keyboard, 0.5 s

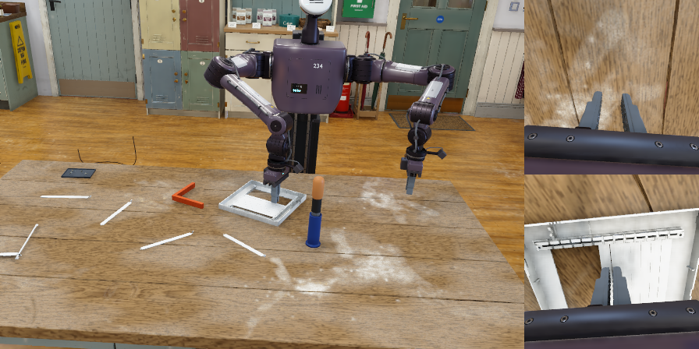R 77 829 1581, 0 100 0, -48 0 -88, 4. L 557 775 1588, -1 100 0, -20 0 -98, 26. Base. Camera 862, 2 42 91, 100 -4 0

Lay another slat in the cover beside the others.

R> d8 r49 w21 z3
